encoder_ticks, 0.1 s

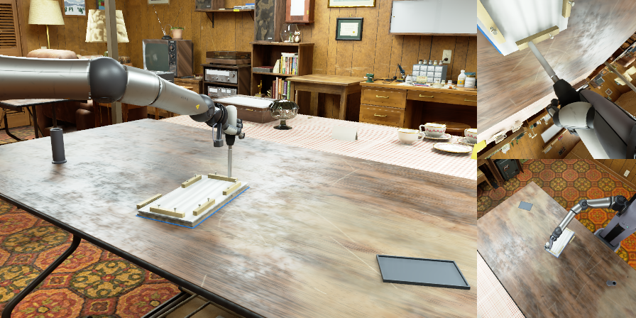R joints 92 48 63 56 -65 -3 -110, 737 -372 160, 83 -52 -21, 42 82 -38, 0, tips 31 55 85, 17 30 60, 5 28 61, -8 28 60. Torso joints 729. Base. Camera -295 -1114 438, 77 58 -27, 60 -80 1
3100,2595,2761,2682,1308,2009,794,0,31,55,85,17,30,60,5,28,61,-8,28,60,729,0,0,2048

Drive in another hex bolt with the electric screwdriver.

3105,2596,2751,2686,1307,2017,799,0,29,60,82,17,38,46,5,36,41,-7,34,38,728,0,0,2048
